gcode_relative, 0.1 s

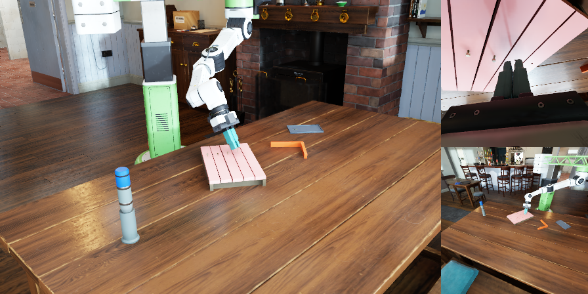R 211 -735 66, 33 -40 -86, 78 63 0, 6. Base. Camera 47 -2172 625, 7 93 -36, 100 -9 -3

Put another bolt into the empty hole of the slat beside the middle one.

G91 G1 X-0.6 Y0.8 Z-2.0 A0.0 B0.0 C0.0 S0.1
